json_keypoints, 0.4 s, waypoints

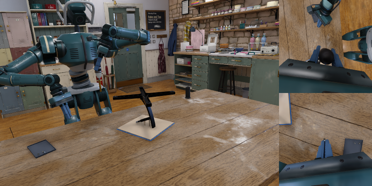R 432 -203 143, 31 20 -93, 52 -85 -1, 2. L 423 -21 375, -14 -41 -90, -95 31 1, 34. Base. Camera 1445 -339 515, -84 47 -27, 50 86 -6
{"right": {"points": [394.5, -227.3, 254.3, 426.3, -194.1, 142.9, 437.6, -212.7, 142.7]}, "left": {"points": [439.4, 28.1, 483.1, 397.0, -12.8, 375.1, 448.6, -29.3, 374.7]}, "base": [0.0, 0.0, 0.000]}

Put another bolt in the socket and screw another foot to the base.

{"right": {"points": [392.0, -232.0, 257.1, 419.2, -166.6, 159.7, 436.6, -177.3, 159.5]}, "left": {"points": [420.5, 5.4, 487.9, 402.3, -44.9, 380.1, 422.0, -47.9, 380.0]}, "base": [0.0, 0.2, 0.000]}
